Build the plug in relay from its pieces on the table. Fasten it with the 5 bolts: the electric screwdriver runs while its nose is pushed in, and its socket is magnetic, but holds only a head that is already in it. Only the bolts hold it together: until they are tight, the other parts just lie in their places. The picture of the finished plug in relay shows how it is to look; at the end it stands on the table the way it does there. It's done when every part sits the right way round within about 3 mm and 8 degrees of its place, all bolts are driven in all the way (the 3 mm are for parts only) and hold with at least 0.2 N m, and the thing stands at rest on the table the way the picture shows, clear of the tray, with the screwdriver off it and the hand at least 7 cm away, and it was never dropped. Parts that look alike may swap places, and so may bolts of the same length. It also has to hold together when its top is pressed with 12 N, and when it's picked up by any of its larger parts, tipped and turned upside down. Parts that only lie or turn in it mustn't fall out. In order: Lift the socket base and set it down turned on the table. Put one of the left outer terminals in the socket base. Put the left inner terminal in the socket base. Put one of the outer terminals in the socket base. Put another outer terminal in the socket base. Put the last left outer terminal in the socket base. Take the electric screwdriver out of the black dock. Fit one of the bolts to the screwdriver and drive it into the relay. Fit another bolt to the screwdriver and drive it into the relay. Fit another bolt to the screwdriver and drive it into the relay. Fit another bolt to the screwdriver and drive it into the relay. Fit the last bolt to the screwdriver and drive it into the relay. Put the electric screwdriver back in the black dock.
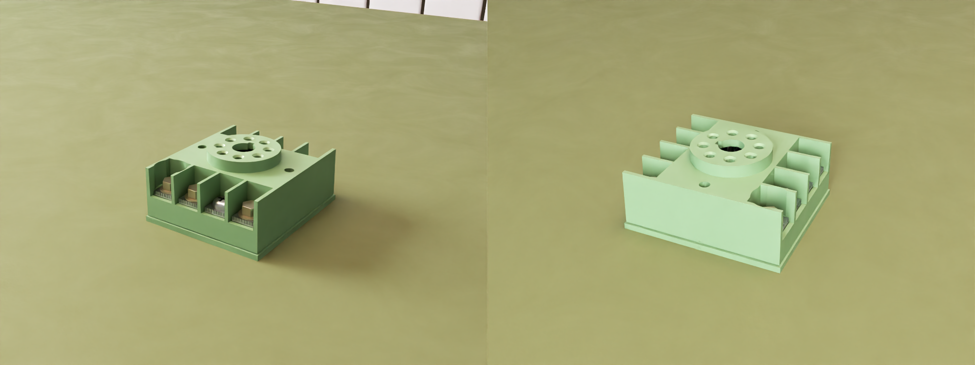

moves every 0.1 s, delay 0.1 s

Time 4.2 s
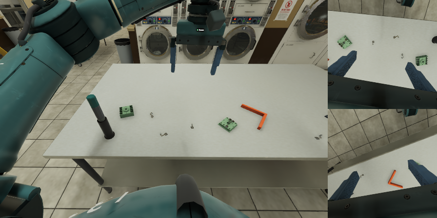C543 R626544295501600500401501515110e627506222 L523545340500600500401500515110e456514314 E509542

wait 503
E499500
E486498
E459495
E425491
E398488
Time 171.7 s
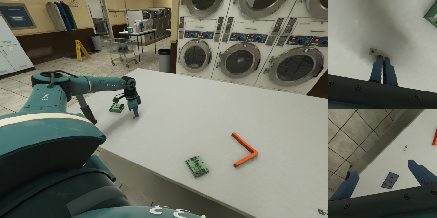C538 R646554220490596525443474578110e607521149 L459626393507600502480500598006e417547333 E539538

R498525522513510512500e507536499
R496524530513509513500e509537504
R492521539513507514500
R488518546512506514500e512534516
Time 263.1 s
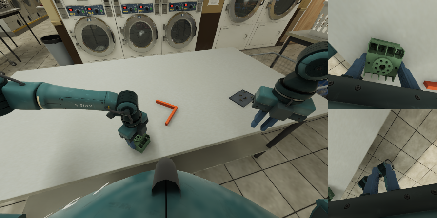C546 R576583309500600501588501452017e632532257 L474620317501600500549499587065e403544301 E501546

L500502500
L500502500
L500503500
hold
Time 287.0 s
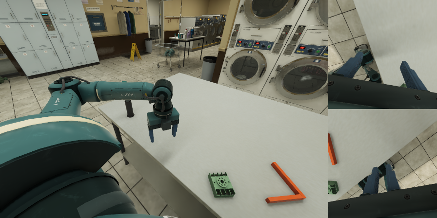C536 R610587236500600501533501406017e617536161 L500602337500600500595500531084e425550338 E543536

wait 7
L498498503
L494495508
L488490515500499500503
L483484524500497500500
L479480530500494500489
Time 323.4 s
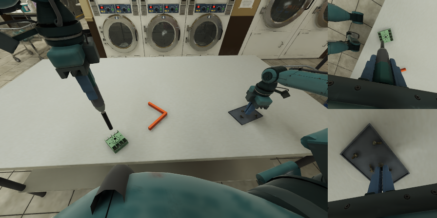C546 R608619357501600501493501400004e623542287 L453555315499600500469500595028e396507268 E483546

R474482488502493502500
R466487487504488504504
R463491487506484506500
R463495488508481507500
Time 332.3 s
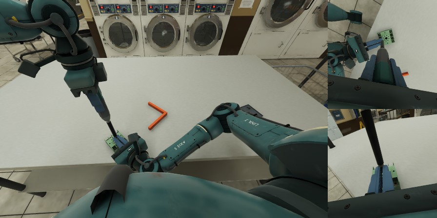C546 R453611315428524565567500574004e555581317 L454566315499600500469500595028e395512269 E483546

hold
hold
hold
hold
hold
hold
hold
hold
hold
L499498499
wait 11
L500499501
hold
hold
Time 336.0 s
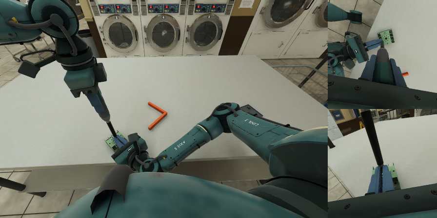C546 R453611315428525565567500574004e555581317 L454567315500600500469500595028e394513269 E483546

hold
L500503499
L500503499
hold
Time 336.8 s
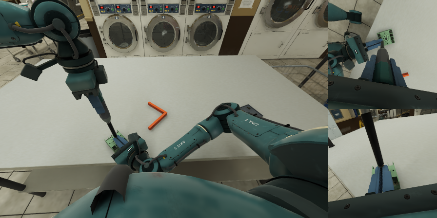C546 R453611315428525565567500574004e555581317 L454568315499600500469500595028e394513269 E483546

L500503499
hold
L500504499
hold
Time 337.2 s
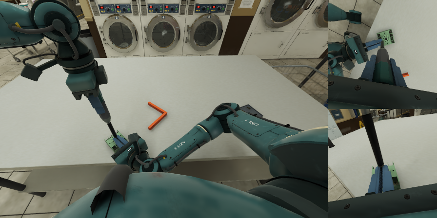C546 R453611315428525565567500574004e555581317 L453568315499600500469499595028e394513269 E483546

hold
hold
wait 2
Le498515505
hold
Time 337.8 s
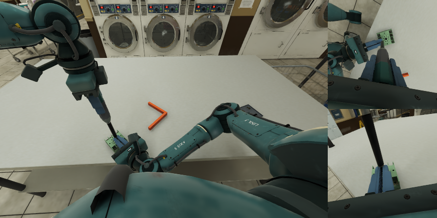C546 R453611315428525565567500574004e555581317 L453568315499600500469499595028e394513269 E483546

hold
hold
hold
L500504500
hold
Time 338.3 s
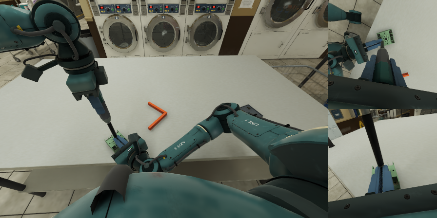C546 R453611315428525565567500574004e555581317 L453569315499600500469499595028e393517270 E483546

hold
hold
L500504499
hold
hold
hold
hold
hold
L500504499
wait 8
Le499515505
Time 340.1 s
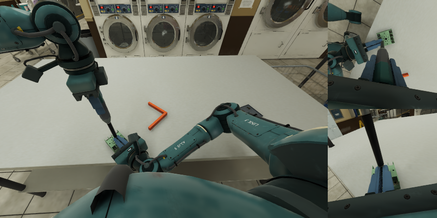C546 R453611315428525565567500574004e555581317 L453569315499600500469499595028e393517270 E483546

hold
hold
hold
hold
hold
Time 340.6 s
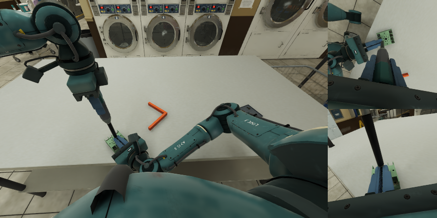C546 R453612315428525565567500574004e555581317 L453569315499600500469499595028e393520271 E483546

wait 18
Le500514504
hold
L500505500
hold
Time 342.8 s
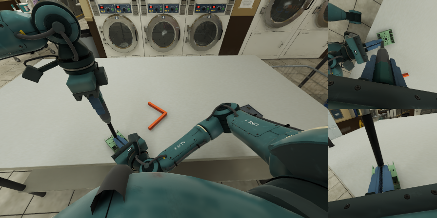C546 R453611315428525565567500574004e555581317 L453569315499600500469499595028e393523272 E483546

L501504499
hold
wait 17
Le500511503
hold
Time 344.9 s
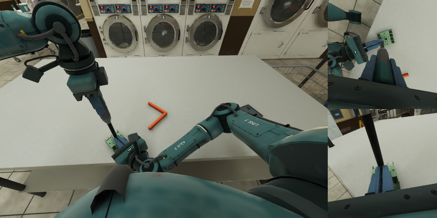C546 R453611315428525565567500574004e555581317 L453569315499600500469499595028e393523272 E483546

hold
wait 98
L500502499
L500500500
L500499500e501496499
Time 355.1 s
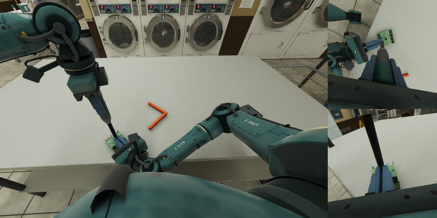C546 R453612315428525565567500574004e555581317 L454569315499600500469499595028e393526273 E483546

Re499497502 L500499500
hold
R500499500500500500500
hold
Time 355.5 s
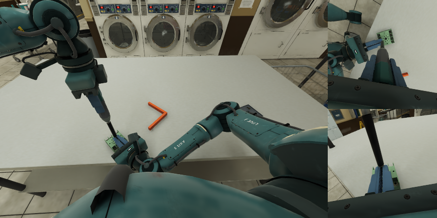C546 R453611315428525565567500574004e554580317 L453568315499600500469500595028e393524273 E483546

hold
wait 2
L501503499
L501504499
L500504499
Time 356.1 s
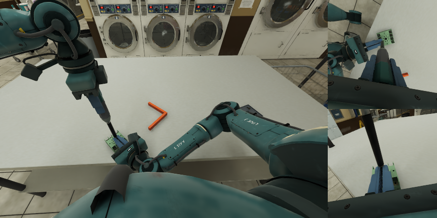C546 R453611315428525565567500574004e554580317 L453568315499600500469500595028e393524272 E483546

L500504500
L500504500
L501504499
L501504499
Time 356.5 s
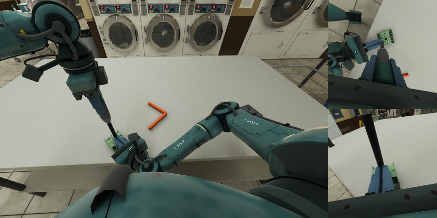C546 R453612315428526565567500574004e554580317 L453569315499600500469500595028e393524272 E483546

L500505499
hold
hold
hold
L501505499
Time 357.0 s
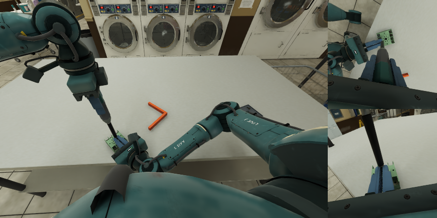C546 R453612315428526565567500574004e554580317 L453569315499600500469500595028e393524272 E483546

hold
hold
hold
L500505500
hold
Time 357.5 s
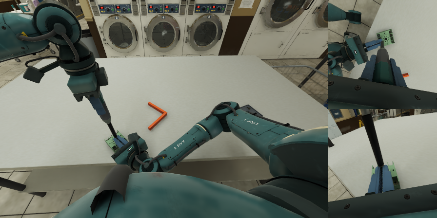C546 R453612315428526565567500574004e554580317 L453569315499600500469499595028e393525273 E483546

hold
hold
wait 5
Le500513503
hold
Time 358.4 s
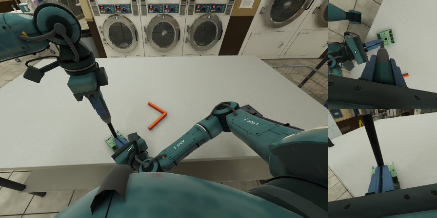C546 R453612315428526565567500574004e554580317 L453569315499600500469500595028e393525273 E483546

L500506499
hold
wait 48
L500503499
L500499499e500494499
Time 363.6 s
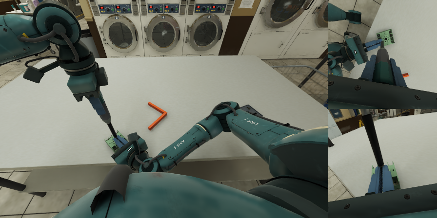C546 R453612315428526565567500574004e554580317 L453569315499600500469499595028e393527273 E483546

L500496499
R501499499 L501495499e501489498
L501495499499502500500
L501493499500505500500
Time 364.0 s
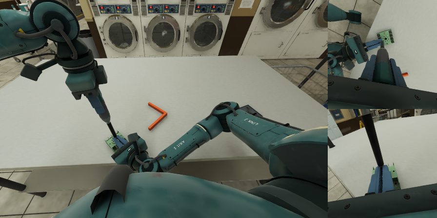C546 R452611315428525565567500574004e554580317 L453568315499600500469500595028e393524272 E483546

L500490499500508500500e501491498
L500486499500512500500e502484496
L501485499500515500500
L501485499500516500500
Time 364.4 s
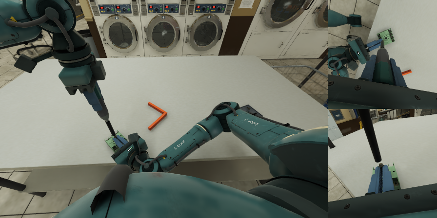C546 R453611315428525565567500574004e554580317 L453564315499600500481500598028e393519272 E483546

L501486499500515500500
L500486499500514500500
L500488499500511500500
L500492499500508500500
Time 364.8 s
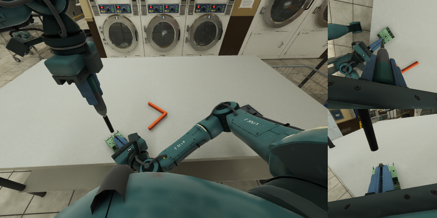C546 R453611315428525565567500574004e555580317 L454558314499600500502500600028e394517271 E483546

L500495499500505500500
hold
hold
hold
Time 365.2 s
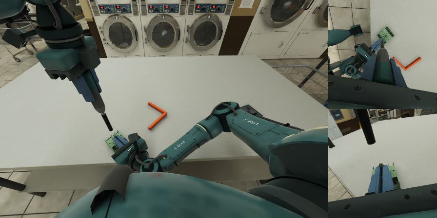C546 R453611315428525565567500574004e554580317 L454555314499600500512500599028e394517271 E483546

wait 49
R499499500502500502500 L500497501e501494498
R499498501504500504500 L500493501
R499497500506500506500 L501491501e502489497
R499496499506500507500 L501493500e502488496
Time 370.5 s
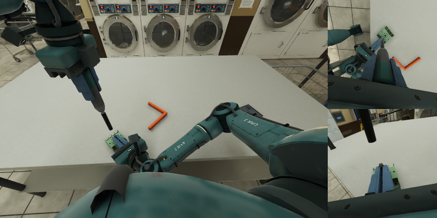C546 R453611315428522566567500574004e554581317 L454555314499600500512500599028e395515271 E483546

R499496499506500508500 L500495500
R499497500507500507500
R500497500506500506500
R500497499505500506500
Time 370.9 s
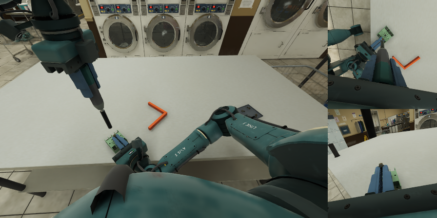C546 R452609315426508567567500574004e554584315 L454552314499600500512500599028e395512270 E483546

R499498499504500504500
hold
hold
hold
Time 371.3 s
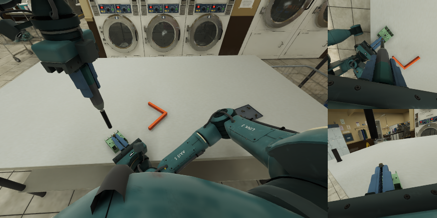C546 R452608314426498567567499574004e554585314 L454552314499600500512500599028e396512270 E483546

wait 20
L499504500
L499511500
L499516499
L499517499
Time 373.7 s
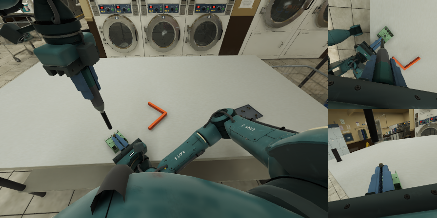C546 R452608315426498567567499574004e554585314 L453555314499600500512500599028e395513270 E483546

L499514499
L500511499
L500508500
L500505501
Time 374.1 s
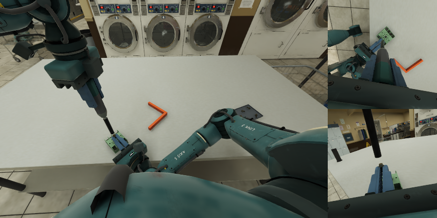C546 R452608314426499567567499574004e554585314 L453561314499600500512500599028e394516270 E483546

L501503501
R500499500 L501502500
L500502500
hold
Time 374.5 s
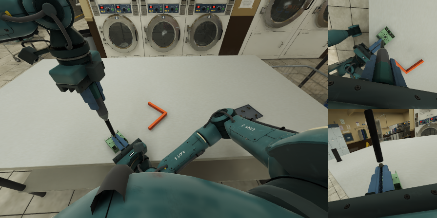C546 R452608314426498567567499574004e554585314 L453563314499600500512500599028e394517271 E483546

L500500499
L500500499
hold
hold
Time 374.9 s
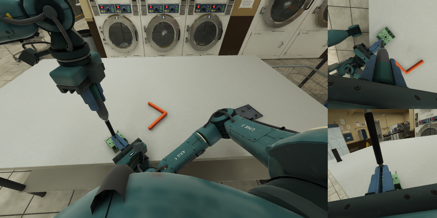C546 R452608315426498567567499574004e554585314 L453564314499600500512500599028e393517271 E483546

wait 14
L500502500
L500504500
L500504500
L500504500
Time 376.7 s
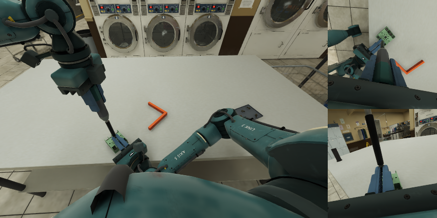C546 R452608314426499567567499574004e554585314 L453565314499600500512500599028e393518271 E483546

hold
L500503500
hold
L500503499
L500503499
L500503500
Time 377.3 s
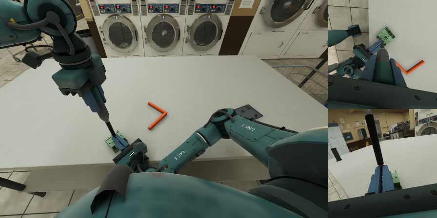C546 R452609315426499567567499574004e554585314 L453566314499600500512500599028e393518271 E483546

L500503500500500500500
hold
L500503500
L500503500
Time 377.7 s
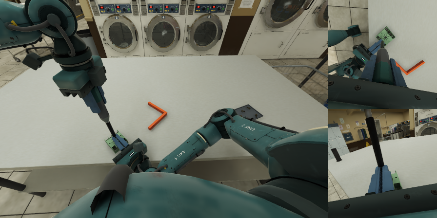C546 R452608315426499567567499574004e554585314 L453566314499600500512500599028e393518271 E483546

L500503500
hold
hold
R500498500
hold
